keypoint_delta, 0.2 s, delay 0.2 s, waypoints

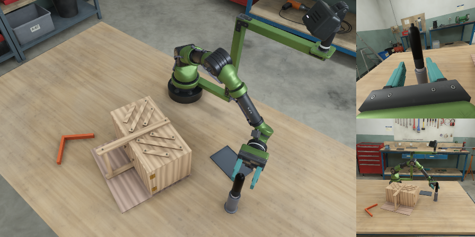R 210 846 463, -46 4 -89, -89 0 46, 54. Camera 1745, 0 76 65, 100 0 0

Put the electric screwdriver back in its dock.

R535487512501528502501528502
